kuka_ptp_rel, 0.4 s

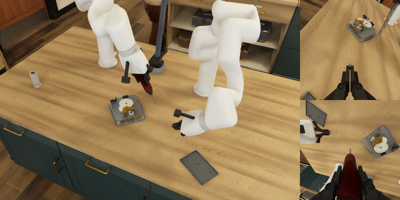R joints 27 29 21 70 10 83 43, 460 131 1067, -24 25 -94, 0 -97 -26, 36. L joints -30 19 12 121 41 72 -116, 489 320 875, -10 -75 -66, -94 -14 31, 2. Camera 1240 533 1739, -67 -31 -68, -43 90 0

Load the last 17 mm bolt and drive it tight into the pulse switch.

R: GRIP(20.3)
L: PTP_REL {A1 -0.51, A2 -12.03, A3 2.52, A4 15.81, A5 8.06, A6 0.10, A7 -9.06}
L: GRIP(0.0)
